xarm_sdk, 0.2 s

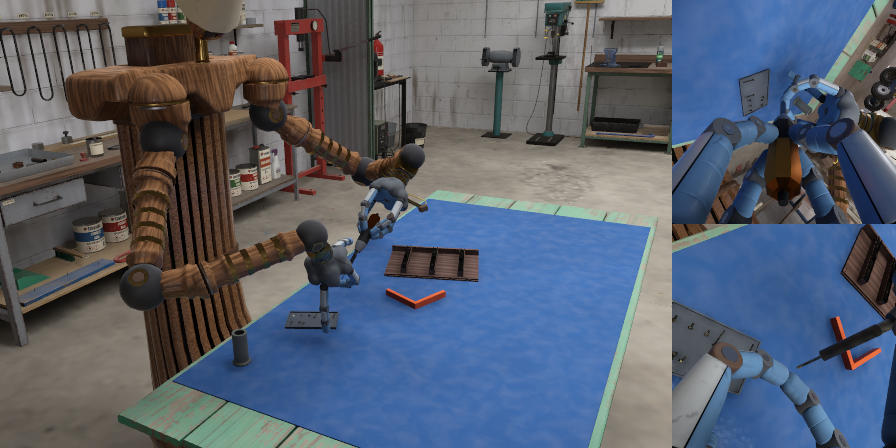R 522 -66 116, -11 64 -76, 99 17 0, 0, tips 0 -7 163, 137 0 164, 1 7 162, -138 0 164. L 547 79 239, -14 -77 -63, 94 -31 16, 25, tips 0 21 179, 22 0 178, 0 -24 179, -22 0 178. Base. Camera 1338 -1448 866, -48 81 -33, 87 50 -3
right.set_servo_cartesian([522.0, -65.6, 115.5, 179.9, -40.2, 100.0])
right.set_gripper_position(0)
right.move_thumb(0.0, -7.1, 162.6)
right.move_index(137.4, -0.1, 164.3)
right.move_middle(0.8, 7.0, 162.1)
right.move_ring(-137.6, 0.0, 164.0)
left.set_servo_cartesian([546.6, 78.9, 239.1, 165.3, 49.7, 60.5])
left.set_gripper_position(107)
left.move_thumb(0.0, 20.6, 179.3)
left.move_index(22.0, -0.2, 178.1)
left.move_middle(-0.2, -23.6, 179.1)
left.move_ring(-21.6, -0.3, 178.5)
base.move(0.0, 0.0, 0.0)

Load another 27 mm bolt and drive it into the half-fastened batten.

right.set_servo_cartesian([521.8, -65.7, 115.6, 179.9, -40.2, 100.0])
right.move_thumb(0.0, -6.6, 162.4)
right.move_index(138.1, -0.1, 163.7)
right.move_middle(0.9, 5.5, 161.3)
right.move_ring(-137.2, 0.0, 164.7)
left.set_servo_cartesian([546.4, 79.1, 239.9, 165.2, 49.8, 60.5])
left.set_gripper_position(42)
left.move_thumb(3.0, -5.3, 163.3)
left.move_index(-10.0, 0.0, 158.2)
left.move_middle(-0.8, 14.6, 153.1)
left.move_ring(7.6, -0.4, 160.4)
base.move(0.0, 0.1, 0.0)
